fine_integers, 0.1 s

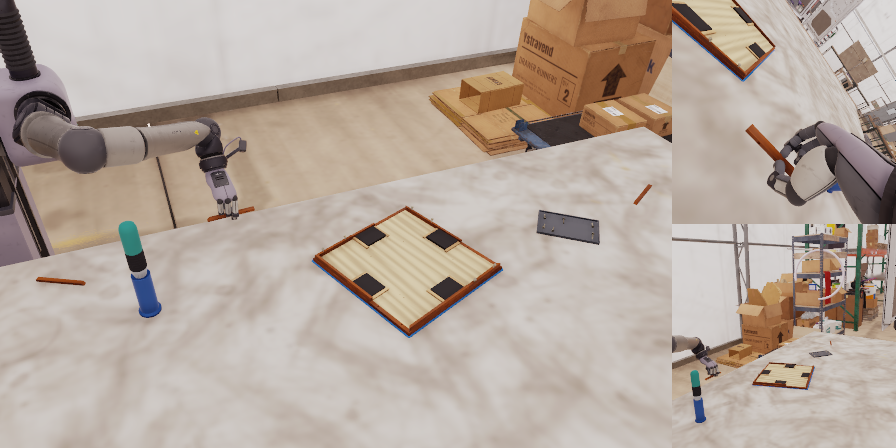R 437 -369 84, 0 2 -100, 7 -100 -2, 0, tips 15 31 90, 16 49 91, 5 37 53, -8 36 47. Base. Camera 290 -1495 914, 27 74 -61, 94 -35 0
43709,-36913,8358,-31245,-1080,49,12,1490,3054,9002,1585,4904,9112,544,3748,5326,-847,3638,4701,0,0,0

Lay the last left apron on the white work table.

43734,-37004,9179,-31262,-1058,88,59,1572,3559,8738,1661,4368,8844,544,3756,5401,-845,3641,4693,-20,5,-1
